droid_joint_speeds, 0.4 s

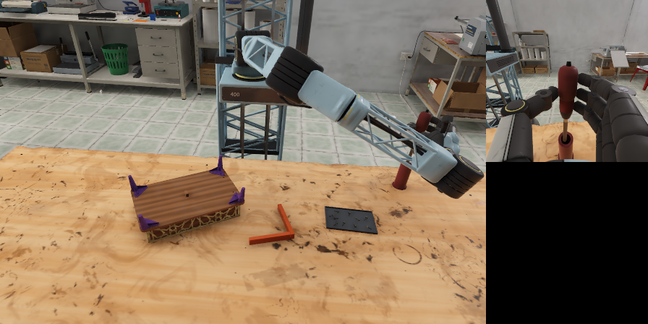R joints -11 80 60 71 14 98 -23, 418 555 231, -99 9 -6, 9 99 -5, 30, tips 0 -27 175, 30 26 177, 0 26 178, -30 23 177. Torso joints 484. Camera 1359 60 702, -83 -6 -56, -8 100 2

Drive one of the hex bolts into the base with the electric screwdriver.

[0.01, -0.08, 0.03, 0.03, 0.05, 0.01, 0.07, 0.90, 0.000, 0.000, 0.000, 0.000, 0.000, 0.000, 0.000, 0.000, 0.000, 0.000, 0.000, 0.000, -0.003]
